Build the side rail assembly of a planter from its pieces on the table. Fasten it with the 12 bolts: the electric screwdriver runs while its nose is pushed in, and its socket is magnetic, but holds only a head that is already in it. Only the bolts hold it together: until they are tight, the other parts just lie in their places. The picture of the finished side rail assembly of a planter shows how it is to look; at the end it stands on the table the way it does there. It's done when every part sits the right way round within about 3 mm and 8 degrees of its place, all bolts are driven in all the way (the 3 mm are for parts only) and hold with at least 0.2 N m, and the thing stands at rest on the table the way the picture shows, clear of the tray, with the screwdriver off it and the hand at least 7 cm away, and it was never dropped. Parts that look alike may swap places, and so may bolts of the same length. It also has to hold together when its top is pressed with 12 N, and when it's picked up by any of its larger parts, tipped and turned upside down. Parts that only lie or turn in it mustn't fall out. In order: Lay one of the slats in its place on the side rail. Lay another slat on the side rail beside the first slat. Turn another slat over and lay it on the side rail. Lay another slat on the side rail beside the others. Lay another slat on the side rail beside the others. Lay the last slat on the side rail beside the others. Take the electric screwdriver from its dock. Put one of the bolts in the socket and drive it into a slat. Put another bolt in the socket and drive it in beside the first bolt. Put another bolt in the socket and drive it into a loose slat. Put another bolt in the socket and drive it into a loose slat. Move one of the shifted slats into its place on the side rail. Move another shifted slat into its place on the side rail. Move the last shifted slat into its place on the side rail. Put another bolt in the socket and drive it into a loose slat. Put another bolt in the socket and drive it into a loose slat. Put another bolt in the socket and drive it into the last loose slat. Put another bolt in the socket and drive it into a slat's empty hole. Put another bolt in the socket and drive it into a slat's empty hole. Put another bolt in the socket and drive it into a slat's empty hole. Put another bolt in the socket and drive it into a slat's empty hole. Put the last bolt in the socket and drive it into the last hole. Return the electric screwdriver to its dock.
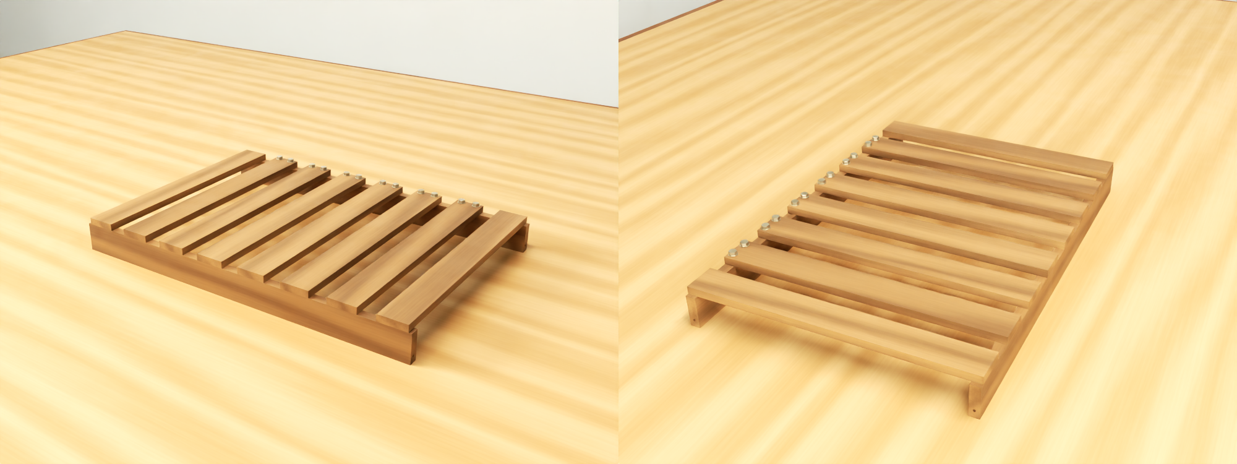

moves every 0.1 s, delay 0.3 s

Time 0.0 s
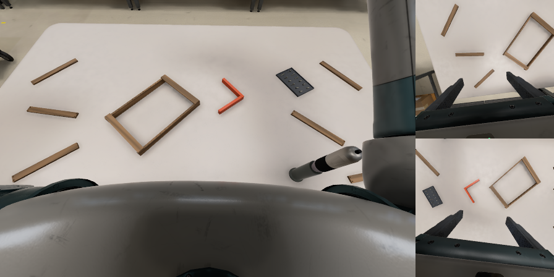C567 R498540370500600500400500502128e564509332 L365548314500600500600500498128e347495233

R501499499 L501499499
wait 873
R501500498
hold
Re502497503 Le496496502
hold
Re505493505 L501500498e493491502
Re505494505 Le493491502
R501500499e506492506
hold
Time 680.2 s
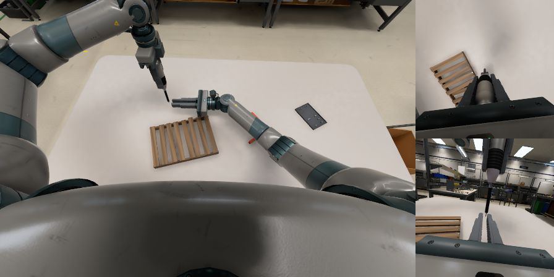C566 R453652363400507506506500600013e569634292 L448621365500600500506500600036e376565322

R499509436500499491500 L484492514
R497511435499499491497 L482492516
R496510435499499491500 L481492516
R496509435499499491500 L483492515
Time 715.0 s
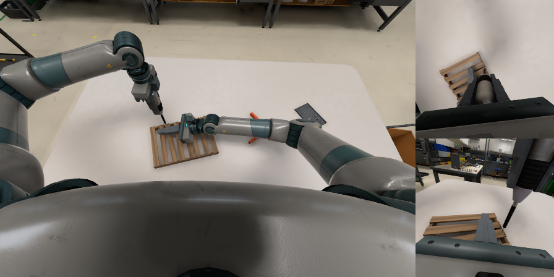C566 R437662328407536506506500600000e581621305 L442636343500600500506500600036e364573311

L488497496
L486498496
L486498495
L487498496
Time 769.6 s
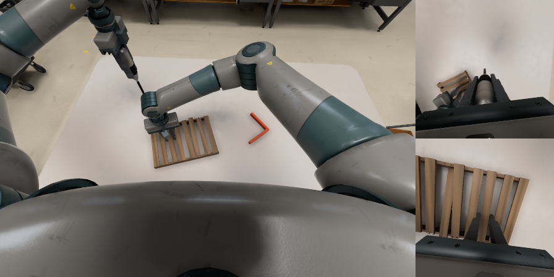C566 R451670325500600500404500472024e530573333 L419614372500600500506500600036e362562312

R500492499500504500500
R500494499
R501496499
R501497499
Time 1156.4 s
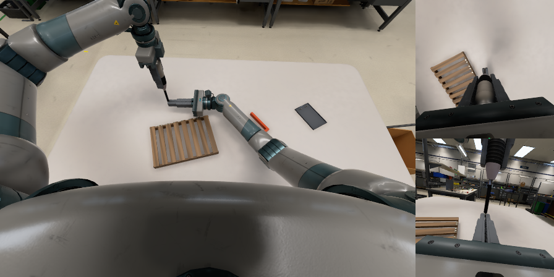C566 R446654365400507506506500600003e560636290 L448621365499600500506500600036e375565323

L501500498
L501499498
L501498498
L501497498
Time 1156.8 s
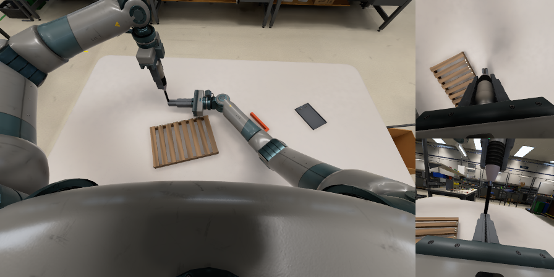C566 R446654365400506506506500600003e560636290 L448622365499600500506500600036e376565323

hold
hold
hold
hold
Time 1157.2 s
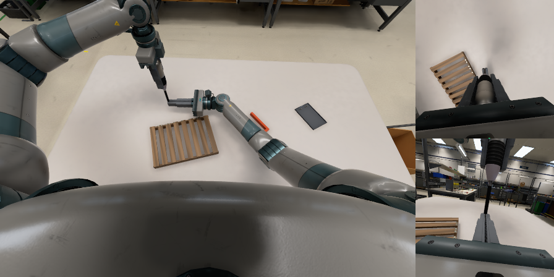C566 R446653365400506506506500600002e560636290 L448621365499600500506500600036e375564323

hold
hold
Le503508500
hold
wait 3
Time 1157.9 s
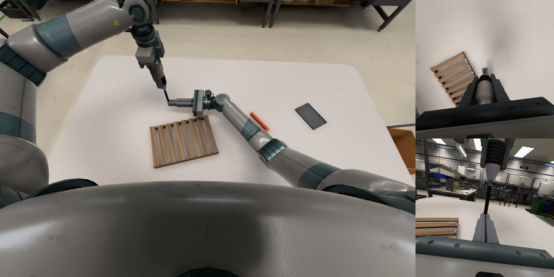C566 R446653365400506506506500600002e560636290 L448621365499600500506500600036e375565323

hold
hold
hold
hold
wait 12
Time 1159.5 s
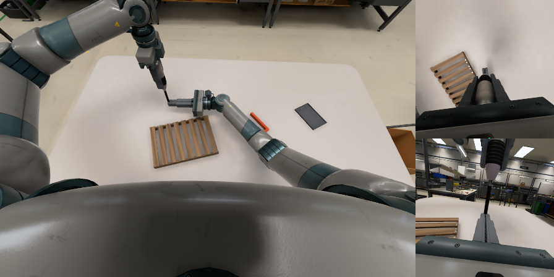C566 R446654365400506506506500600002e559636290 L448621365499600500506500600036e376567322

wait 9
R501498499501500501514
R501498499501500501513
hold
R501500498500500500500
hold
hold
hold
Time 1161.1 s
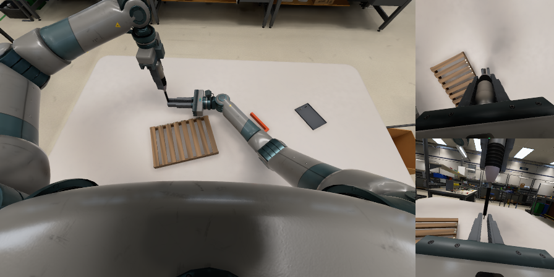C566 R446653365400505506506499600015e559636290 L448622365499600500506500600036e376567322

R505498498
R510497498
R521495498
R532493498499500500500 L501497498
R545494499494501497500 L503497494
R555496500487501493500 L505497488
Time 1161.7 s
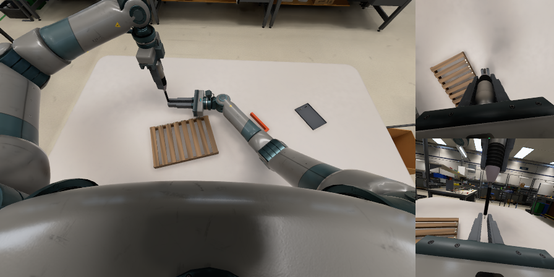C566 R448653364400506506506500600015e561637290 L448622365499600500506500600036e376567322

R562501501480502489500 L510498476
R567505501475503486497 L514500464
R570507502472505485500 L518505456
R572506503471506484500e559472507 L518511455
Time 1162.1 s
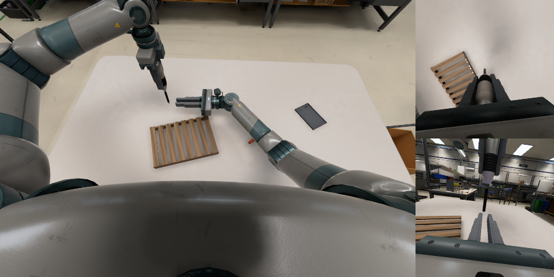C566 R461652365401510507507507599015e576635289 L449622363499600500506500600036e376567322

R572506504471508484500 L515516464
R571507504472509484500 L510519476
R570508504472511484500 L505521487
R570508504473512483503 L501522493
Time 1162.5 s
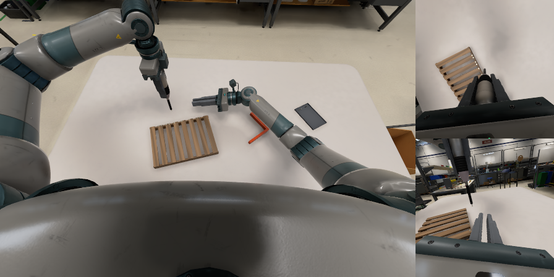C566 R483654365404528506516534593012e595627290 L453624351499600501506499600036e375570321

R570507502473513483500 L499518496
R571506501474514483497 L499513498
R571505501475516483500 L499507499
R572506502476517483500
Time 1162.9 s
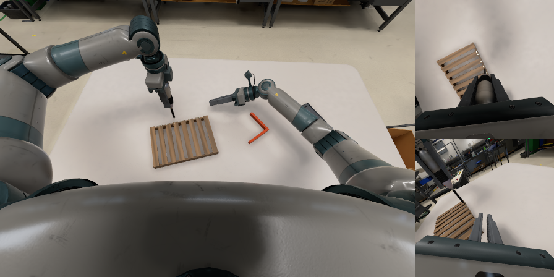C566 R504656367412546506534556576015e611616291 L455631347499600500506500600036e375575320

R572506503476518483500
R573505503477519483500
R574504502478520483500
R574503501479521483503
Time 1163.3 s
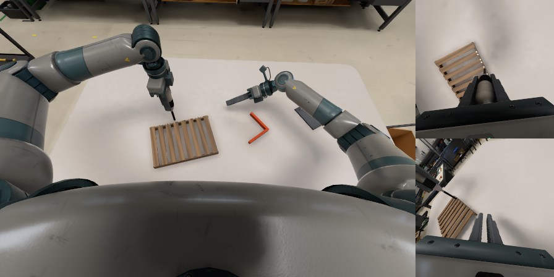C566 R527658368422563505556565551012e623606291 L455634346499600500506500600036e375576319

R574502501481522483500
R573502502482523483500
R573502503483524482500
R574502503484525482503
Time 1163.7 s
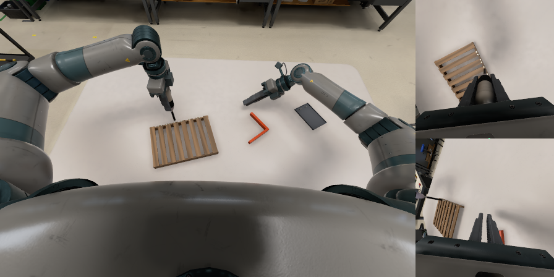C566 R549660369436577504575562521012e631596290 L455634346499600500506500600036e375576319

R573502502485525482503
R573502502486526482497
R573503502488526482500
R574503503489527482500
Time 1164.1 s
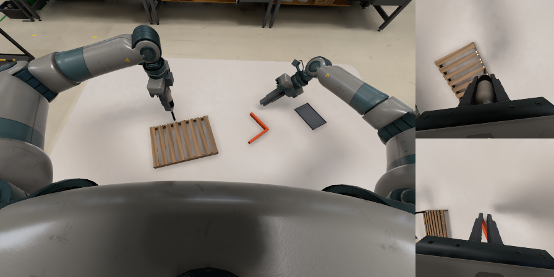C566 R569661370450586503586550492016e635590289 L454634346499600500506500600036e375576319

R574503503491528482500
R574502503492528482500
R574502505494528482500
R572502506495527482503
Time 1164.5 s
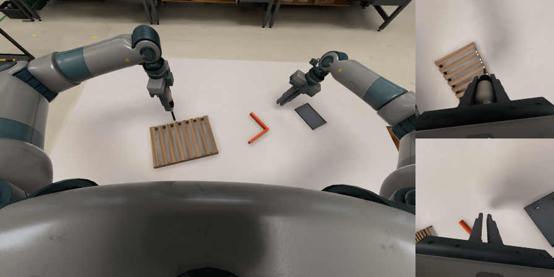C566 R595663371470595501586528458013e638583289 L454634346499600500506500600036e375576319

R566507505496525484500
R556512504498522485497
R537515501499516489500
R520514500500509493497
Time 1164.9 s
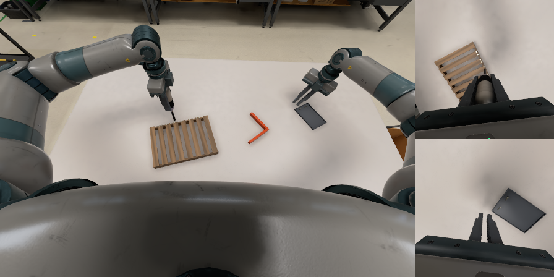C566 R619664373488599500573509432016e639580289 L454634346499600500506500600036e374576319

R507509499
R501504499
hold
hold
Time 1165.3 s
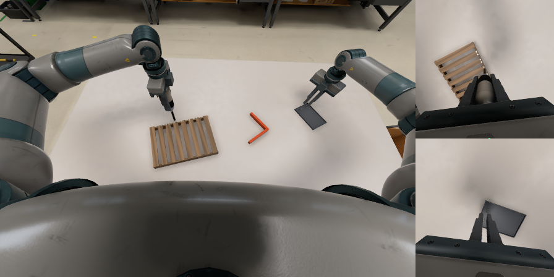C566 R631669374499600500561500420011e638581290 L454634346499600500506500600036e374576319

hold
R499498499500500500503
hold
R499498499500500500497
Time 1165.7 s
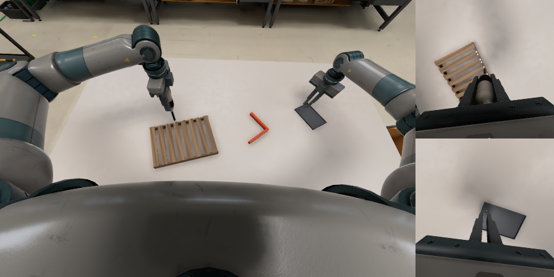C566 R631670374500600500560500420011e638581291 L454634346499600500506500600036e374576319

hold
R499499499500500500497
hold
hold
